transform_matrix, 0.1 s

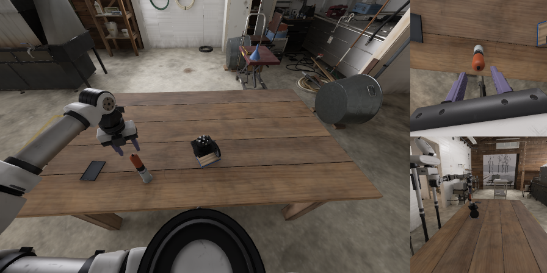R 604 274 1012, 0 1 -100, 34 -94 0, 50. Base. Camera 249 -4 1472, 67 -3 -75, -5 -100 0
matrix: 0.941 0.338 0.005 0.604 0.338 -0.941 0.005 0.274 0.006 -0.003 -1.000 1.012; gripper: 0.050
base: 0.000 0.000 0.000

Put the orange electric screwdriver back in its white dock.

matrix: 0.941 0.339 0.002 0.604 0.339 -0.941 0.004 0.274 0.003 -0.003 -1.000 1.030
